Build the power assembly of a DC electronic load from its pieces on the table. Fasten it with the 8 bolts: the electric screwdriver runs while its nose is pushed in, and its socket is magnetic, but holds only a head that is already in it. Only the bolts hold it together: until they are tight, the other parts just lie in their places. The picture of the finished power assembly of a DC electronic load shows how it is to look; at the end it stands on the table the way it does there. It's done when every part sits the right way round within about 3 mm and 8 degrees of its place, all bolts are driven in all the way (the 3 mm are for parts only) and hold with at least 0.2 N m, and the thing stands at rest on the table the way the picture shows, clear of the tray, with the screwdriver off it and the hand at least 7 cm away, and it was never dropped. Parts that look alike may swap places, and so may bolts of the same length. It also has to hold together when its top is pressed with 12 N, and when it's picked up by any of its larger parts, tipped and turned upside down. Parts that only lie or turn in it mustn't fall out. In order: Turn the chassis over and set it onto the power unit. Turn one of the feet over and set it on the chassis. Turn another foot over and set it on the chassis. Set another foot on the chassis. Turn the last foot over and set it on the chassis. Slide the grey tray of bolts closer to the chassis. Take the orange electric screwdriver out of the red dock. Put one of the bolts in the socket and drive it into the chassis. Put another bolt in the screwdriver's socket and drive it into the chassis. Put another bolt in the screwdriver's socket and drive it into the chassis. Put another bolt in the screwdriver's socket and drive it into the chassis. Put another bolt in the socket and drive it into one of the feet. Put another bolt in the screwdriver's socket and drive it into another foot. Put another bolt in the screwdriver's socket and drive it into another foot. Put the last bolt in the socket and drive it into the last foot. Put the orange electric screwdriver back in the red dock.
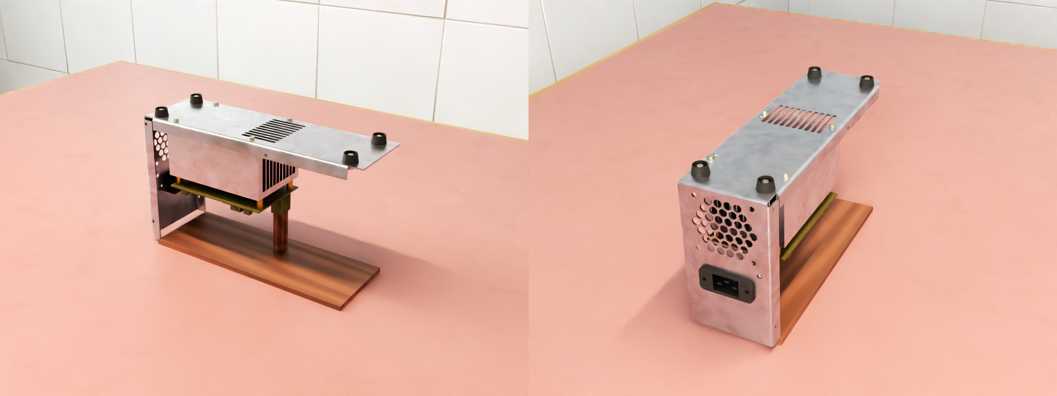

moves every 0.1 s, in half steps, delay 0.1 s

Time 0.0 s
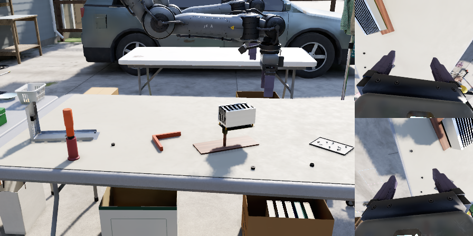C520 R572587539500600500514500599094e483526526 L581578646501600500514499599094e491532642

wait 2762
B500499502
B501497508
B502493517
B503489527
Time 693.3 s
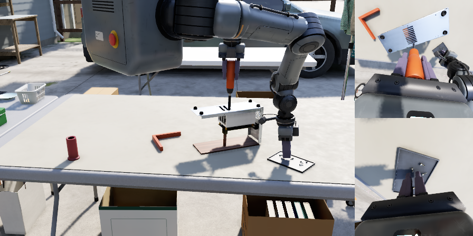C520 R600656553512599496534500594012e587534504 L548586580500600499598500480035e496488624

hold
hold
hold
hold
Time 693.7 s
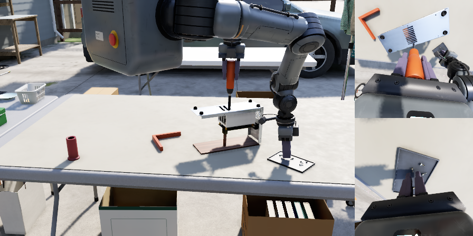C520 R600656553512599496534500594012e587534504 L548586580500600499598500480035e496488624

hold
L499508502
hold
L500506500
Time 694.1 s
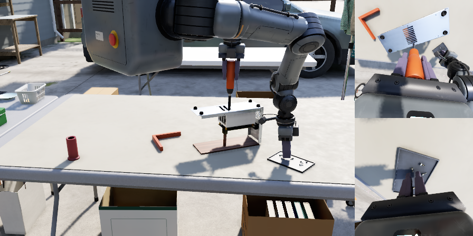C520 R600656553512599496534500594012e587534504 L548586580500600499598500480035e496488624

hold
hold
hold
hold
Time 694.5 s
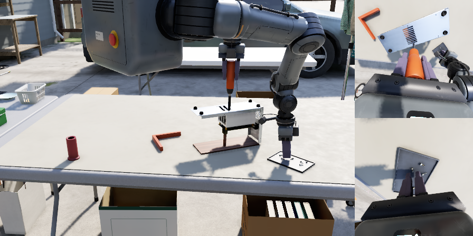C520 R600656553512599496534500594012e587534504 L548586580500600499598500480035e496488624

L500508500
hold
hold
hold
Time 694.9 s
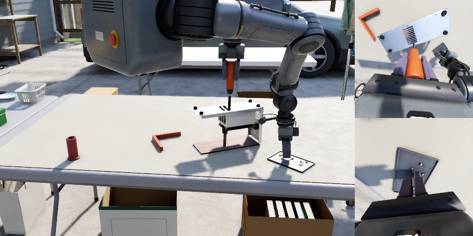C520 R600656553512599496534500594012e587534504 L548586580500600499598500480035e496488624

hold
hold
L500508500
hold
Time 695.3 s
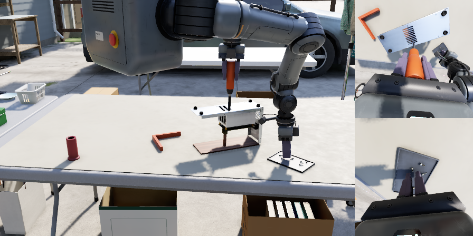C520 R600656553512599496534500594012e587534504 L548586580500600499598500480035e496488624

hold
hold
hold
L498508499
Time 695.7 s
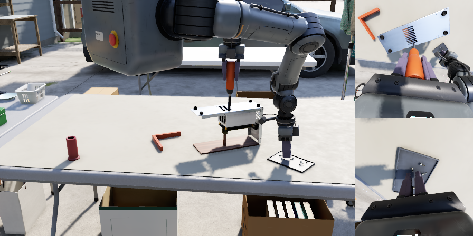C520 R600656553512599496534500594012e587534504 L548586580500600499598500480035e496488624

hold
hold
hold
L498508499
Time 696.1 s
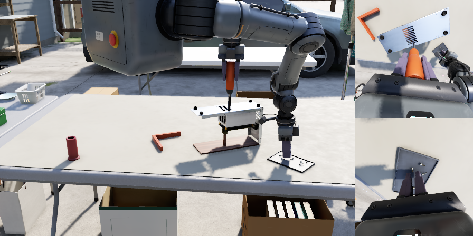C520 R600656553512599496534500594012e587534504 L548587580500600499598500480035e496488624

hold
hold
L500508500
hold
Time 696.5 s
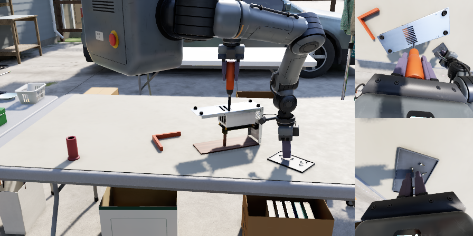C520 R600656553512599496534500594012e587534504 L548587580500600499598500480035e496489624

hold
hold
hold
hold
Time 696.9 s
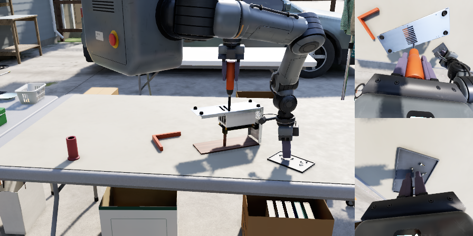C520 R600656553512599496534500594012e587534504 L548587580500600499598500481035e496489624

hold
hold
hold
hold
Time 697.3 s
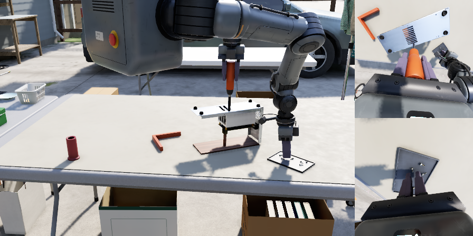C520 R600656553512599496534500594012e587534504 L548587580500600499598500480035e496489624

hold
hold
hold
hold
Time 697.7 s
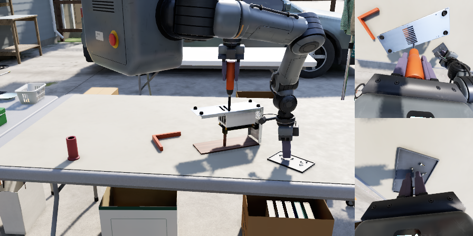C520 R600656553512599496534500594012e587534504 L548587580500600499598500480035e496489624

hold
hold
hold
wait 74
R500504500 L498504499
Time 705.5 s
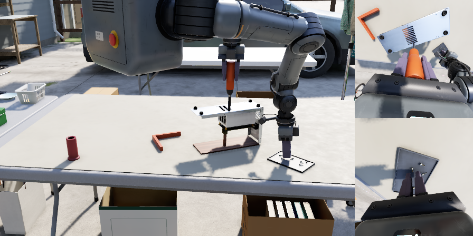C520 R600656553512599496534500594012e587534504 L548587580500600499598500480035e496489624

R500506500 L498502499
R500510500 L498496499
R500514500 L498488499e495488497
R500514500500498500500 L498476499
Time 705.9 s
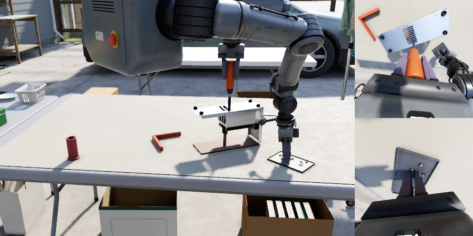C520 R600658553512599496534500594012e586535504 L548586580501600499598499480035e495488624

R500510500 L500460500
L502468501
hold
hold
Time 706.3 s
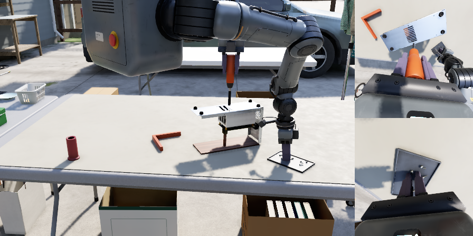C520 R600659553512599496533500594012e586537505 L548580580500600499598499480035e493484624

R500502500500500500488
hold
hold
hold
hold
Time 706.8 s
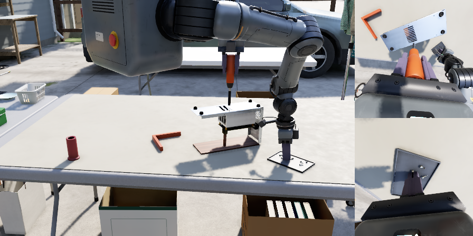C520 R600659553512599496533500594002e586537505 L548580580500600499598500480035e494484624

hold
hold
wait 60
R500500500 L500496500
R500494500 L505490497
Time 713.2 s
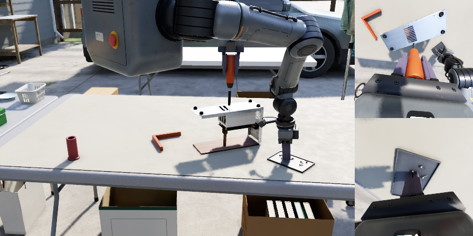C520 R600659553512599496533500594002e586537505 L548580580500600499598500480035e494484624

R498480501501502502500 L512480493
R493466504502504507500 L521470489
R485454509506508516500 L527462484
R470444513511512530500 L527458482
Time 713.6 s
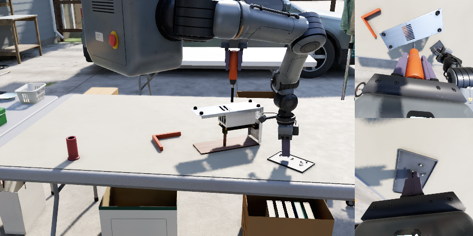C520 R599654553508600497535500593002e587534503 L551575578500600499598500480035e494483622

R459438516517518539500 L530454481
R445434523522522549500 L534452482
R438428525528524553500 L534456482e509470459
R437426527532526554500 L529460483e506464454
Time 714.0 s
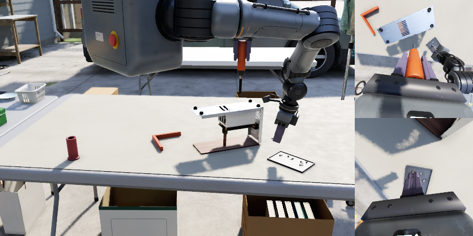C520 R588640558477597513549500587002e592529492 L558565574500600499598500480035e497478615

R439426528535526555500 L525468484e504470460
R443424531540526554500 L519480489
R444422533541528550500 L512494495
R445422535544528546500 L505506497
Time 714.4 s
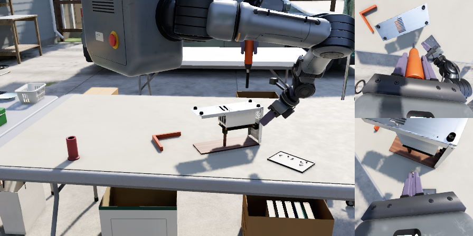C520 R574621565447570548567501574002e593534467 L563560571500600499598500480035e498473606

R448426532543524542500 L502512501
R457434524540522537500 L500512500
R468446519534518529500 L500508500
R481462511524514519500 L500506500
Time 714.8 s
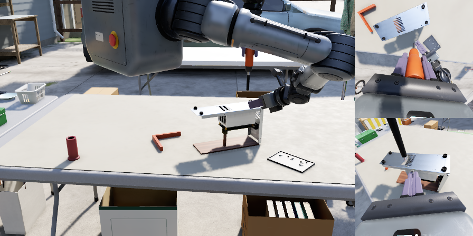C520 R565608570442540571577501563002e590542455 L563562571500600499598500480035e499474607

R490478506514508510500
R496490501507504506500
R498498501
R499500502 L500498500
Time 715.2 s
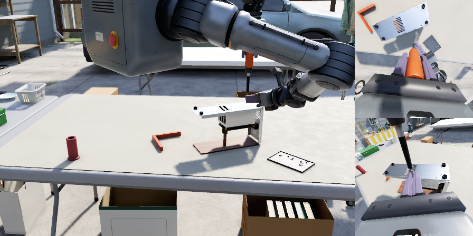C520 R563604571443529577581501559002e587546450 L563563571500600499598499480035e500475607

hold
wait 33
L500500500
L501504504
L500510506
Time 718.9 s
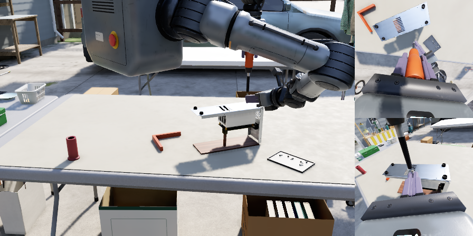C520 R563604571443529577581501559002e587546450 L563563571500600499598499480035e500475607

L501508504
L499506502
L500504500
L500502500
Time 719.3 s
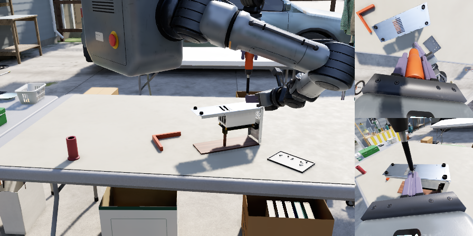C520 R563604571443529577581501559002e587546450 L563565572500600499598499480035e500476608

L500500500
L502502501
hold
hold
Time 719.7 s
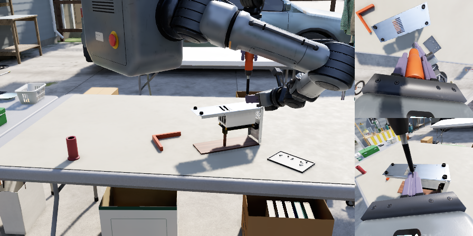C520 R563604571443529577581501559002e587546450 L563566572500600499598499480035e500476608

hold
hold
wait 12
L500500500500518500500
L500500500500542500500
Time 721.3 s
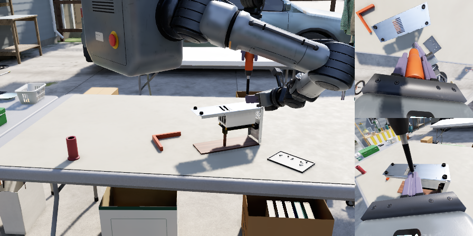C520 R563604571443529577581501559002e587546450 L563566572500600499598500479035e500476607

L500500500500556500500e495484488
L500500500500558500500
L500500500500558500500
L500500500500558500500
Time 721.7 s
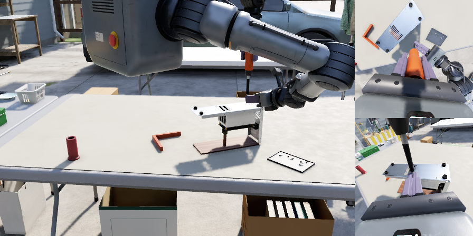C520 R563604571443529577581501559001e587546450 L563566572500600499581499441035e499473606

L500500500500558500500
L500500500500560500500e493482486
L500500500500558500500
L500500500500554500500
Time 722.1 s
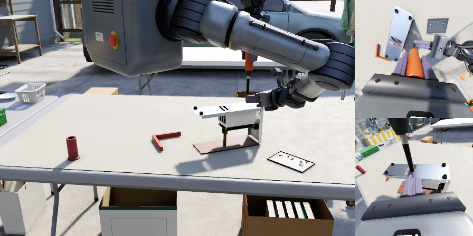C520 R563604571443529577581501559002e587546450 L563566572499600499546499411035e498470603

L500500500500550500500
L498498499500548500500
L498498499500546500500
L500498500500544500500
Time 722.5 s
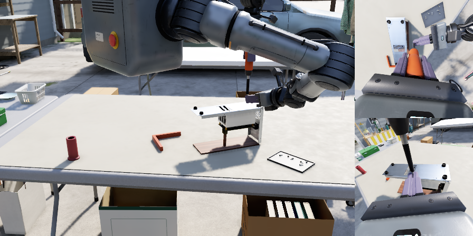C520 R563604571443529577581501559002e587546450 L563566572499600499509499400035e497468601

L500498500499542502500
L500498500499538502500
L500498500500524500500
L500496500
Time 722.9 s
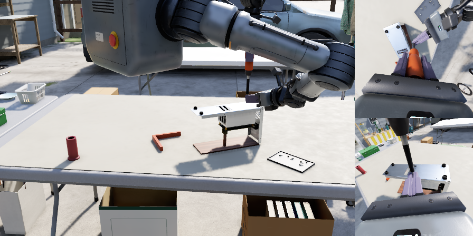C520 R563603571443529577581501559002e587546450 L563566572499600499479499402035e497466599

hold
L500496500499500502500
hold
hold
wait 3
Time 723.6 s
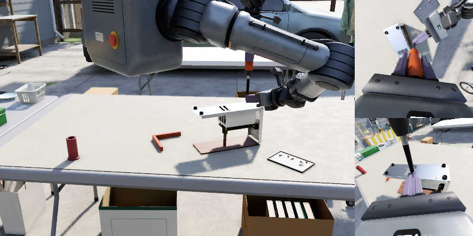C520 R563603571443529577581501559001e587546450 L563566572499600499477499403035e496465598

hold
hold
hold
hold
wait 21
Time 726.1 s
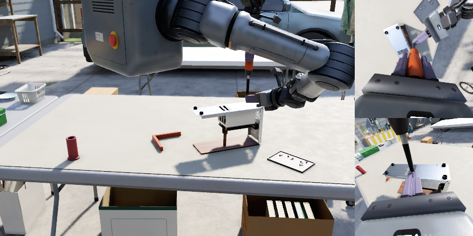C520 R563604571443529577581501559001e587546450 L563566572499600499477499403035e496465598

hold
hold
hold
hold
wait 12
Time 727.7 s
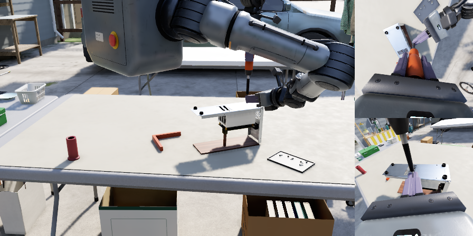C520 R563604571443529577581501559001e587546450 L563566572499600499477499403035e496465598

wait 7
L500500500
R500500500500500500514 L500502500
R500500500500500500510
hold
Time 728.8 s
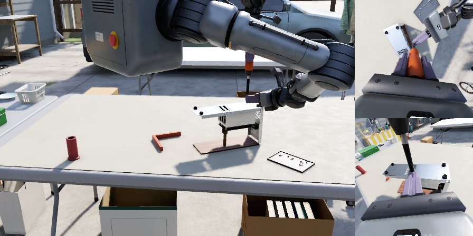C520 R563604571443529577581501559001e587546450 L563566572499600499477499403035e497466598

hold
hold
hold
hold
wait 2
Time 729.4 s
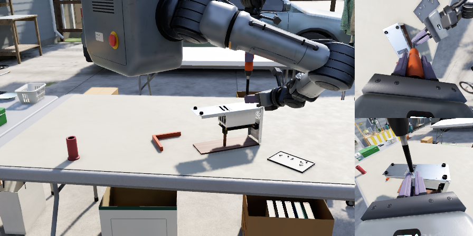C520 R563604571443529577581501559011e587546450 L563566572498600499477499403035e497466598

R503500497 L502496501
R506502491 L502494501
R515502483 L500494500
R521504474499502498500 L500496500
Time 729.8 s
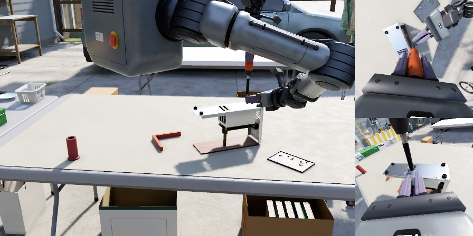C520 R564604570443529577581501559011e587546449 L563566572498600499477499403035e497466598

R528510472495508495500 L501496502
R532518473489516493500 L502496507
R534528480480528489500 L501500519e495496503
R538536487472538487500 L503506536
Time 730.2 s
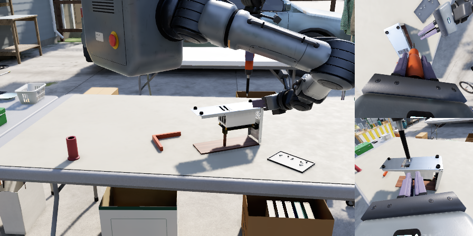C520 R571608564455539580588501548011e585543442 L563566574498600499477499403035e496465598

R541542492468546488500 L506516557
R543546493464550489500 L509524577
R541546492461550490500 L511528585501500498500e500526541
R544544491458552493500 L510528589e502540554
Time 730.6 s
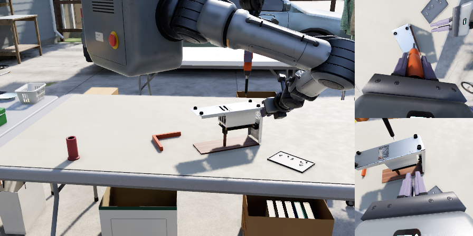C520 R579616562485560578598501518011e585542439 L564570587499600499477499403035e496467603

R542544488459552500500 L508528583e504548555
R538542487460552502500 L507530570e504548549
R535544484459550506500 L504530549e505544536
R533542484460550510500 L502528532
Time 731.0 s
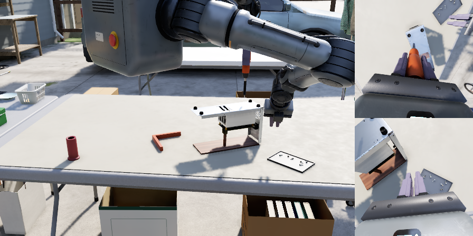C520 R588626559511582557598501478011e587543447 L566577603499600499477499403035e496477614

R535540484461552515500 L502522515
R533542486462552519500 L503512505
R528542487463552522500 L502506501
R526542486467552524500
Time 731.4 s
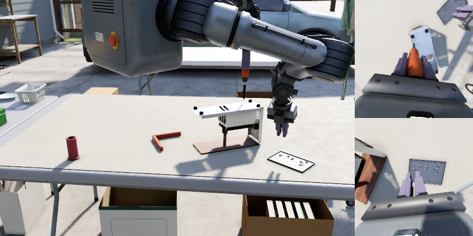C520 R595636556516595525582501442011e590546465 L567581606499600499477499403035e497482617

R522542485470552529500
R521542483474550530500 L500498500
R518542488478542527500
R515544491484534523500
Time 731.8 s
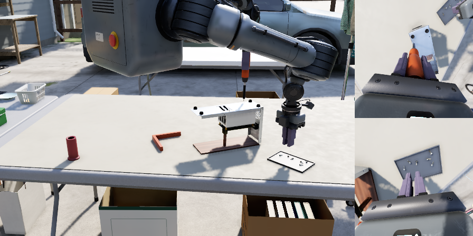C520 R601645553500600501554501416011e588549483 L566582606499600499477499403035e497482617

R509542496492524516500
R504540499496512509500
R502532499497504503500
R502522501
